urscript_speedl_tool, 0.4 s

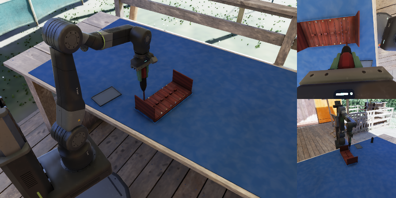R -40 770 988, 0 100 0, -71 0 -71, 34. Base. Camera 958, -1 68 73, 100 2 0

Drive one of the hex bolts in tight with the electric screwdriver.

speedl(in_tool([-0.001, 0.001, 0.017, 0.00, 0.00, 0.00]), a=5)
rq_move(255)
set_base([0.000, 0.000, 0.000])
